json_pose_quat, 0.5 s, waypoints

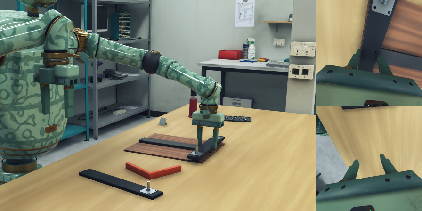R 439 -311 257, 0 0 -100, 100 -4 0, 62. L 617 330 32, 0 0 -100, -100 -3 0, 47. Base. Camera 1165 -1198 502, -43 88 -20, 89 45 2
{"right": {"position": [0.439, -0.311, 0.257], "rotation": [0.001, -0.720, -0.694, 0.001], "gripper": 0.062}, "left": {"position": [0.617, 0.330, 0.032], "rotation": [0.001, -0.716, 0.698, -0.002], "gripper": 0.047}, "base": [0.000, 0.000, 0.000]}

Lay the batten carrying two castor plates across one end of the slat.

{"left": {"position": [0.617, 0.332, 0.033], "rotation": [0.001, -0.717, 0.697, -0.006], "gripper": 0.037}, "base": [0.000, -0.001, 0.000]}
